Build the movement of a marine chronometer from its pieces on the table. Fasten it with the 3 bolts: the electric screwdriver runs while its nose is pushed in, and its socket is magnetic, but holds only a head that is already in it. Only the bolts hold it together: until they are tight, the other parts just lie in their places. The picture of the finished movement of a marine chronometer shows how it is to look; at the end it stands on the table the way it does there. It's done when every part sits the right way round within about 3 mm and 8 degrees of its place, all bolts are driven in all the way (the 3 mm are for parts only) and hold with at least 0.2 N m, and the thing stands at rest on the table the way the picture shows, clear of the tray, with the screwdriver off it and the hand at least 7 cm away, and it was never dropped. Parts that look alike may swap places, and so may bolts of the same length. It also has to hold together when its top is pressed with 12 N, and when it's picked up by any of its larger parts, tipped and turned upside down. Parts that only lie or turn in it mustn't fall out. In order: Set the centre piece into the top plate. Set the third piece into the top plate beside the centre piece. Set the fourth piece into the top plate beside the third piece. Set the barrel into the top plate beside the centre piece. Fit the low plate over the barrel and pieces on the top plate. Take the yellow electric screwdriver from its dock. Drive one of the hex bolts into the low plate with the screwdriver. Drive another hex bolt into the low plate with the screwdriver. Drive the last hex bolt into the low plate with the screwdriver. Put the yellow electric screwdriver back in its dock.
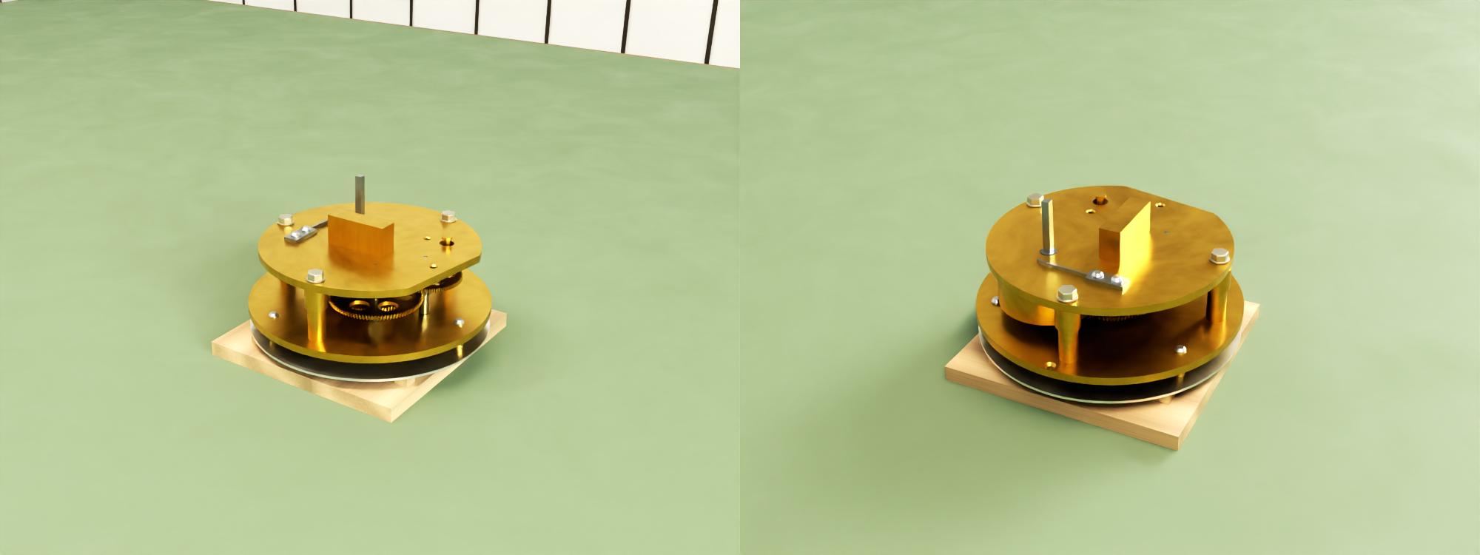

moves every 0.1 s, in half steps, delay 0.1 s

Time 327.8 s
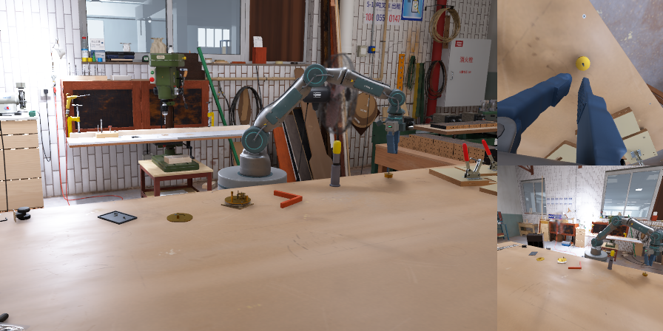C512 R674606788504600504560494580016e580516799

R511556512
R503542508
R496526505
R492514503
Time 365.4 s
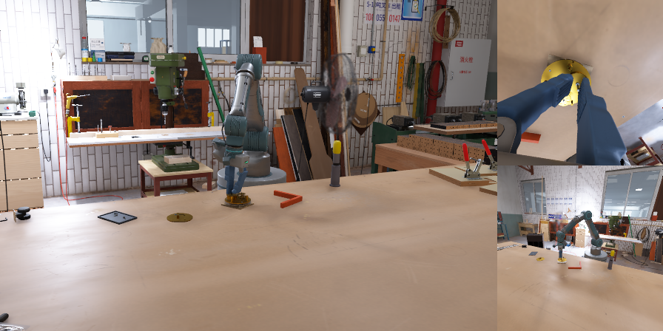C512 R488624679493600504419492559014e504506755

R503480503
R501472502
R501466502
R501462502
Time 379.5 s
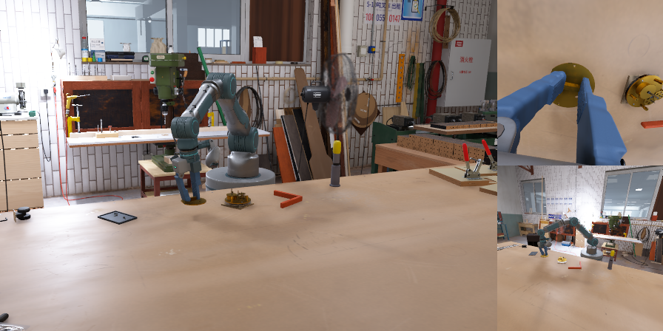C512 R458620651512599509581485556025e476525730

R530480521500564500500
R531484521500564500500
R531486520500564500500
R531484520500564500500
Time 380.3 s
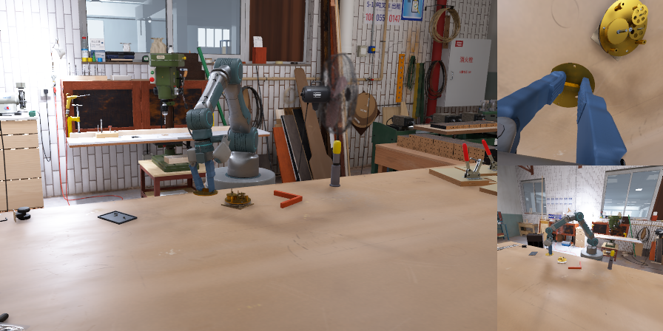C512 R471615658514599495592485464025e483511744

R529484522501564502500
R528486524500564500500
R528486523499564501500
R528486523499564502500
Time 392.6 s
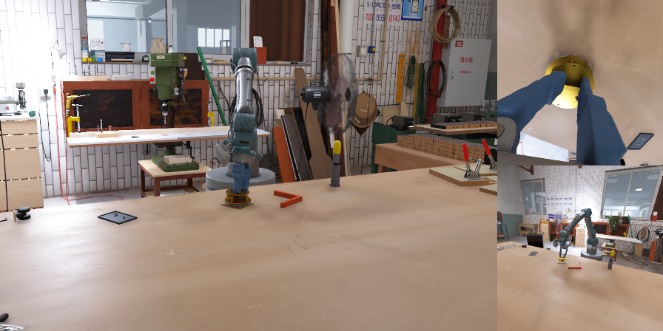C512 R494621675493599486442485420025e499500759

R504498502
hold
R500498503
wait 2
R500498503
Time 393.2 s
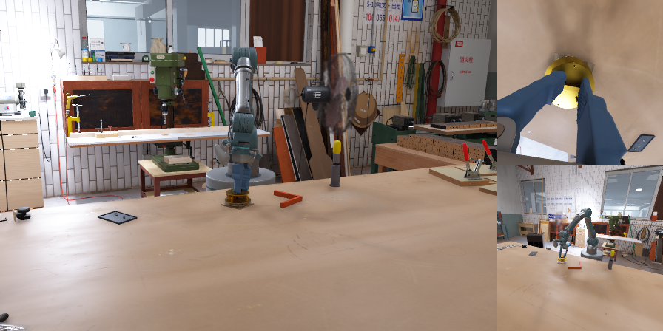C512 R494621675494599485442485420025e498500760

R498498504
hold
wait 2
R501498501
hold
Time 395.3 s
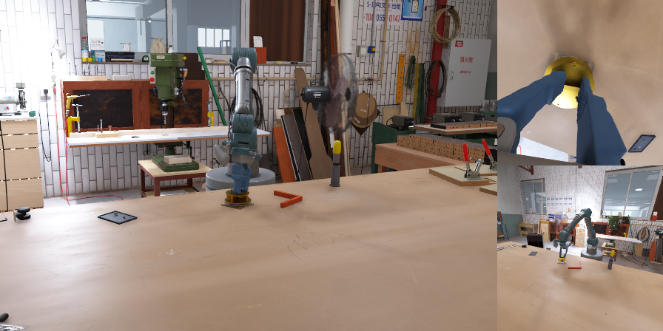C512 R494622675495599485442485420025e498500760

R501496501500500500500
R501498501501500501500
R501498501504500504500
R500498503504500504500
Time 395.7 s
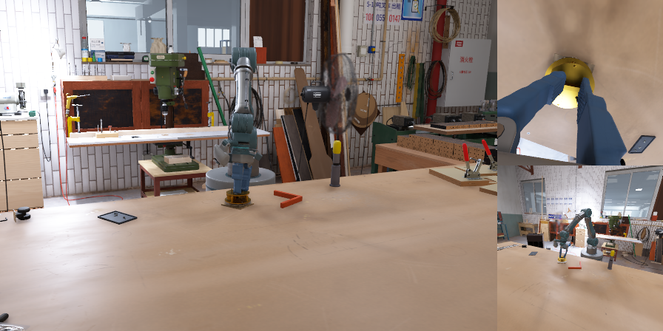C512 R495622675495599485442485420025e498500760

R501498501502500506500
R501498501502500506500
R501498501504500504500
R500498503
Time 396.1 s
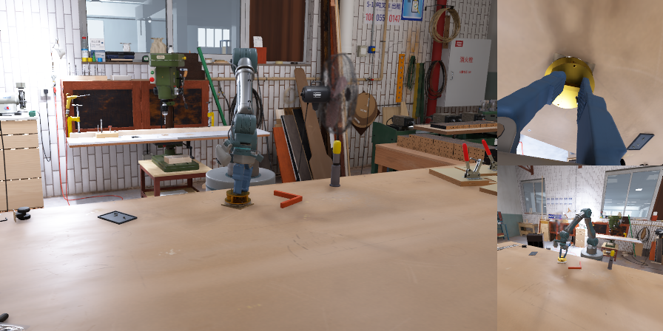C512 R495622675491599487443484420025e499500759

hold
hold
hold
R498498504
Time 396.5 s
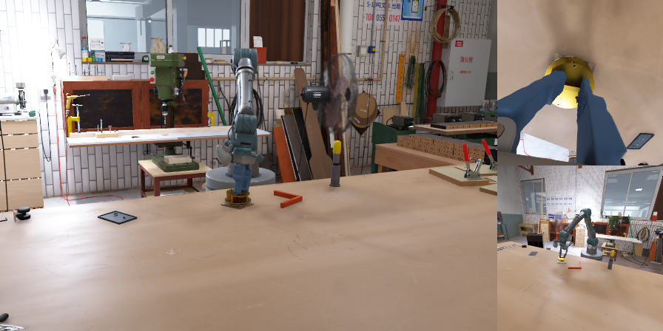C512 R495622675490599488443485419025e499501758

hold
hold
R500498503
hold
hold
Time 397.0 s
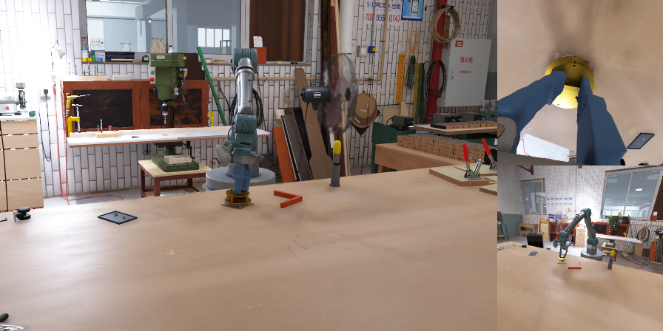C512 R494622675491599488443485419025e499500758

hold
hold
hold
hold
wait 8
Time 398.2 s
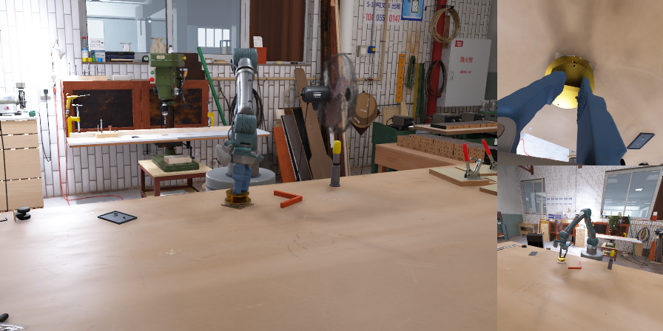C512 R494622675491599488443485419025e499500758

hold
R501496501497500497500
R500494503492500491500
R500494503492500491500
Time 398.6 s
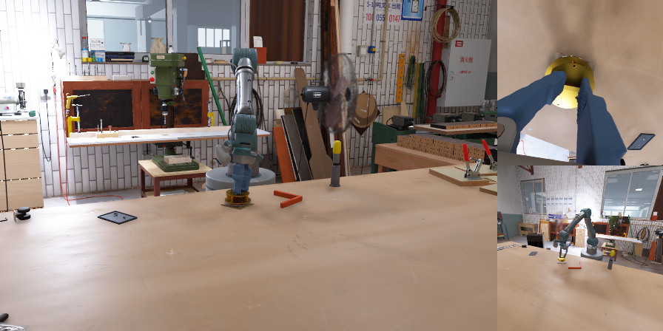C512 R494622675492599487442485420025e499500758

R503494500
hold
hold
R501496501501500501500
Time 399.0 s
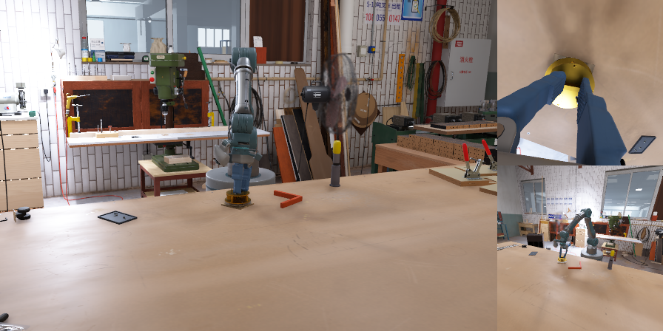C512 R495622675495599485442485420025e498500760

R501496501503500503500
R501498501502500506500
R501498501502500506500
R503498503504500504500
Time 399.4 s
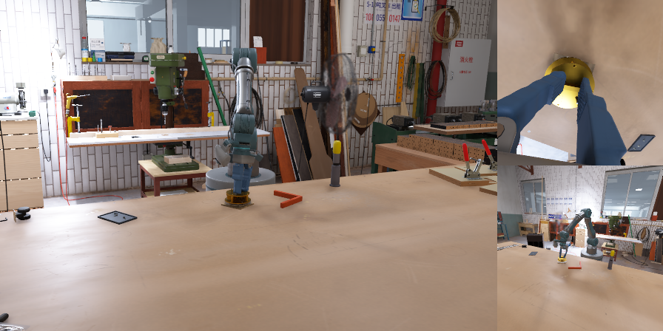C512 R495622675492599486442484420025e499500759

R503498503503500503500
R500498503
R500498503501500501500
hold
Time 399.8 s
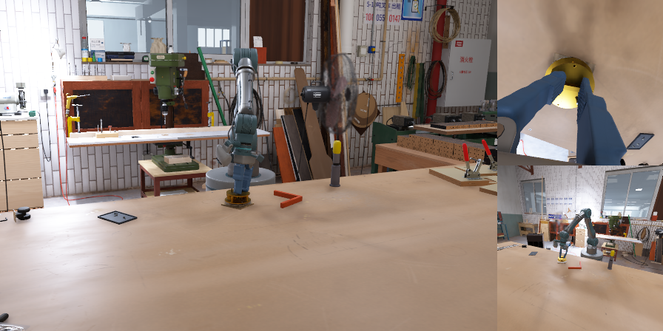C512 R495622675491599488443485420025e499500758

R500498503
R498498504
hold
hold
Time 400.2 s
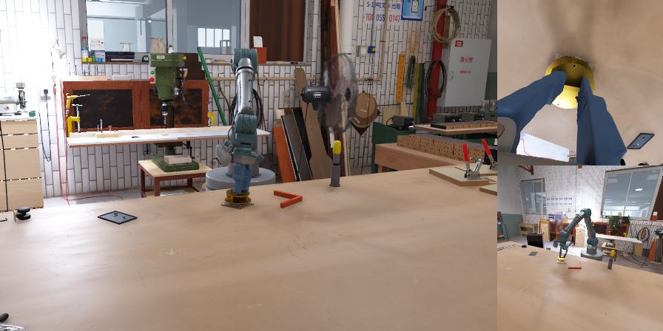C512 R494622675490599489443485419025e499501758

R498498504
hold
R500498503
hold
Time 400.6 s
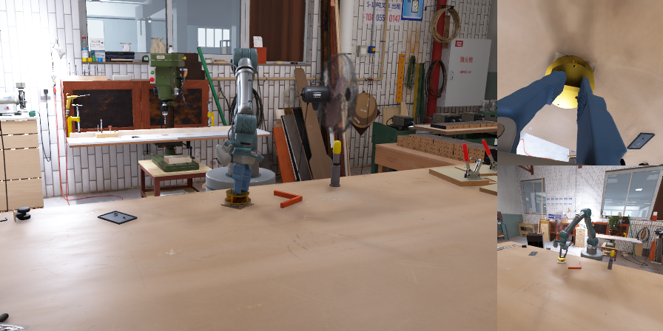C512 R494622675491599489443485419025e499500758

hold
hold
hold
hold
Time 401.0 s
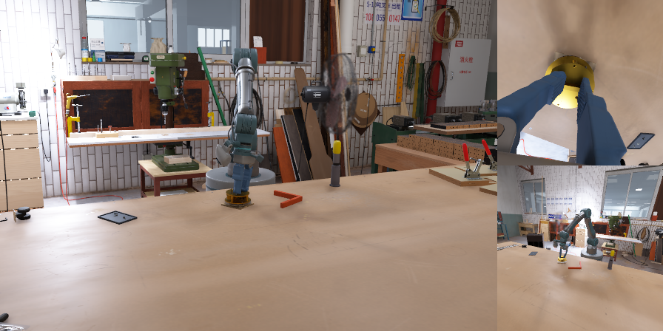C512 R494622675490599489443485419025e499500758

hold
hold
hold
hold
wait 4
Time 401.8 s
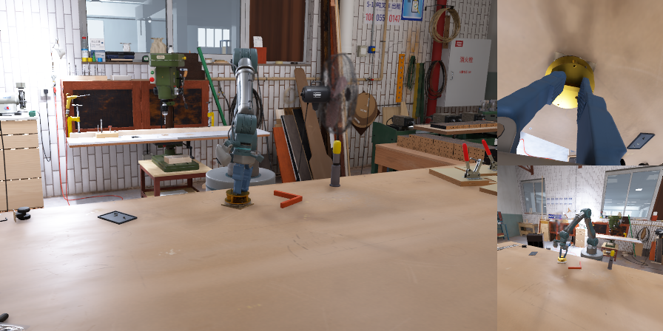C512 R494622675490599489443485419025e499500758

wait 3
R501498501499500499500
R501496501495500494500
R500494503492500491500
R501494501493500493500
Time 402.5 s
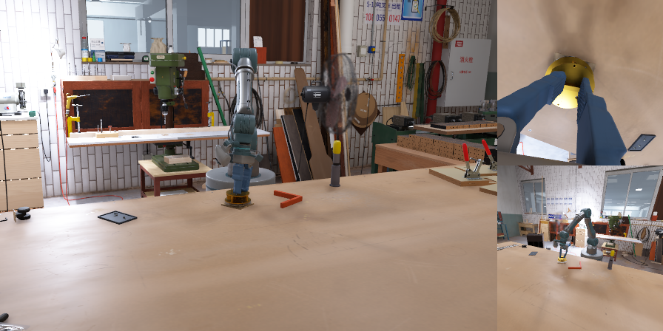C512 R494622675493599487442485420025e499500759

R504494499
hold
hold
R501496501501500504500
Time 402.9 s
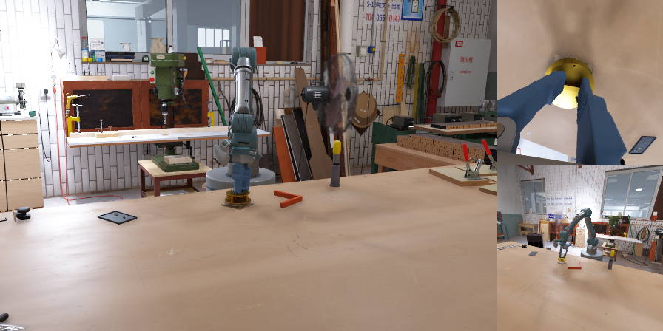C512 R495622675496599485442485420025e498500760

R501498501502500506500
R501498501504500504500
R501498501504500504500
R501498501504500504500
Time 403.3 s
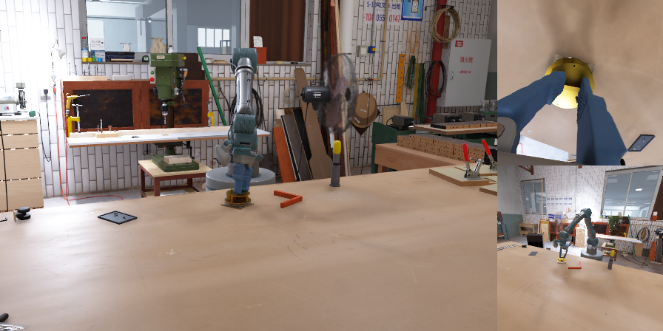C512 R495622675492599487442485420025e499500759

hold
R500498503500500503500
hold
hold
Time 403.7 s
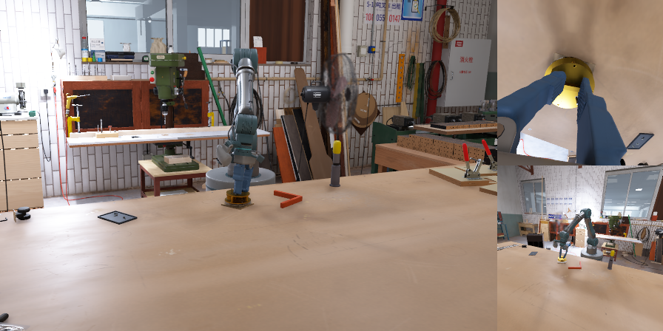C512 R495622675490599488443484419025e499501758

R500496503
R498496504
hold
R498496504
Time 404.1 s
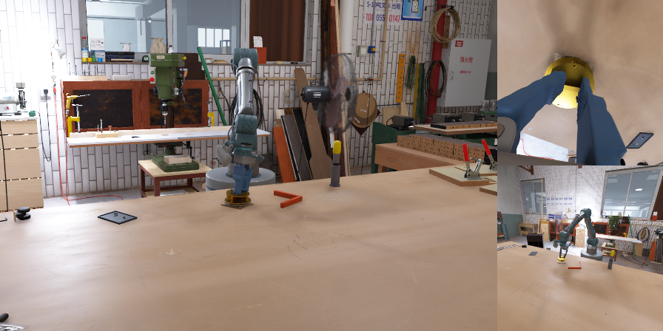C512 R494622675490599488443484419025e499500758

hold
hold
R501498501
hold
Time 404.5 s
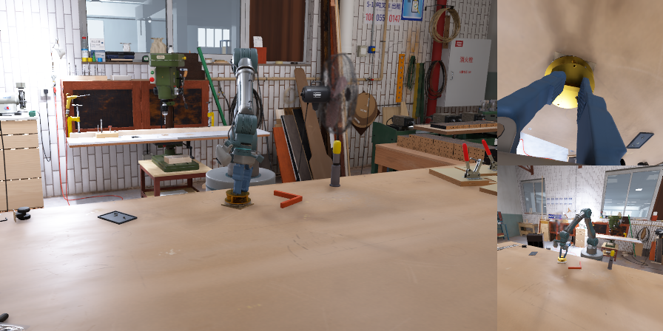C512 R494622675490599488443484419025e499500758

R501496501
hold
hold
hold
hold
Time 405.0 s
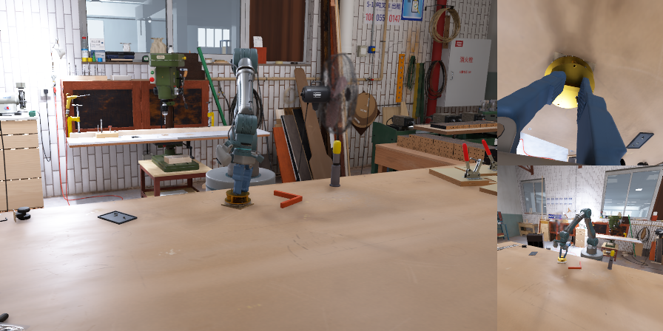C512 R494622675490599488443484419025e499500758

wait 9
R504496502500498500500
R504496502499496499500
R503498500499494499500
R500498503
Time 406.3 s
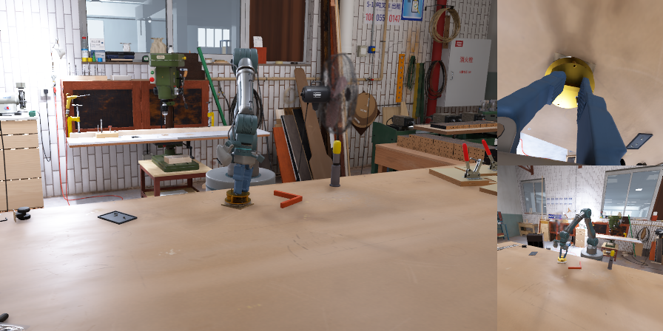C512 R495622675490599488444484419025e499500758

hold
hold
R498498501
hold
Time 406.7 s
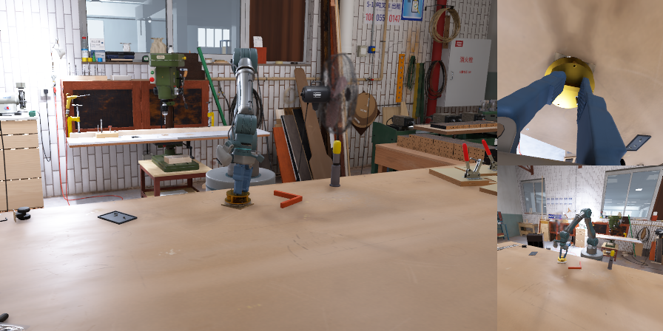C512 R495622675491599487445484418025e499500758

R500498500
R501498502
R503498503
hold
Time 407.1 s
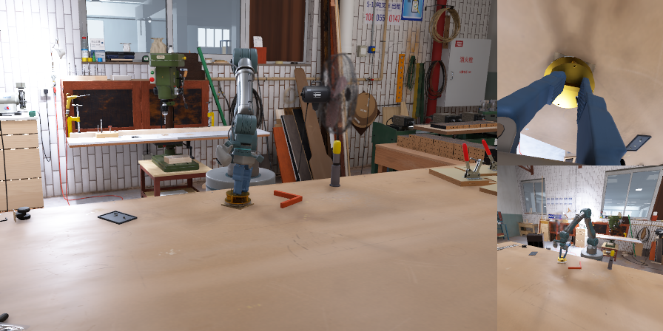C512 R495622675491599487445484418025e499500758

hold
hold
hold
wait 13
R500498500500502497500
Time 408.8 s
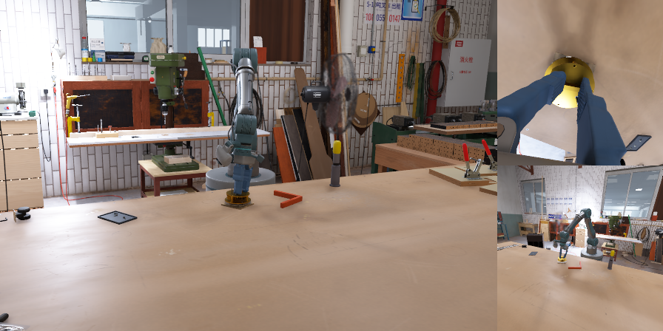C512 R495622675491599487445484418025e499500758

R498498501499504496500
R500498503496506495500
hold
R500496503499502498500
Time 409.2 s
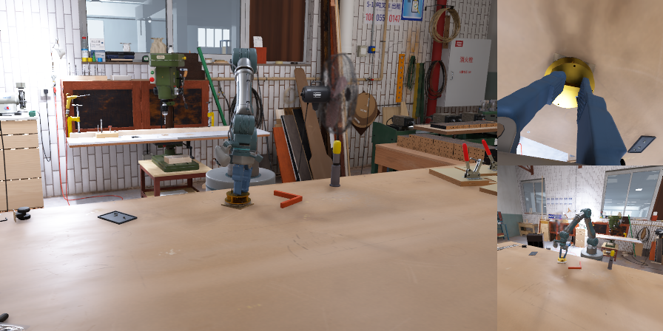C512 R494623675493599486442485420025e499500758

hold
R499498501
R501498501
hold
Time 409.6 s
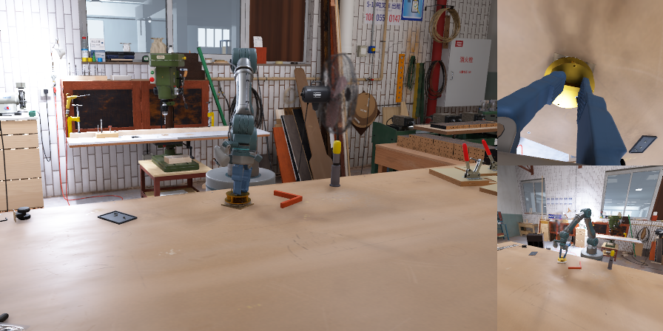C512 R494623675494599486442485420025e498500759

hold
hold
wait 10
R501500501499500501515
R501500501499500501505
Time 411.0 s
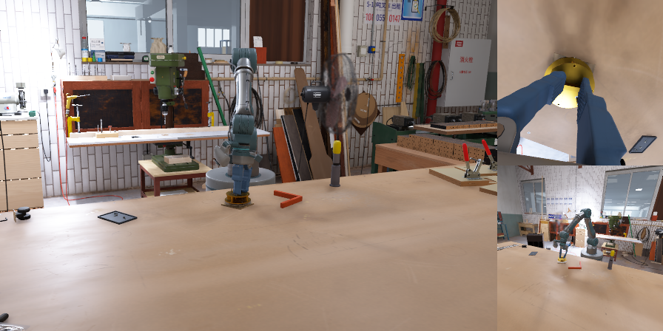C512 R494623675494599486442485420025e498500759

hold
hold
R500500503
hold
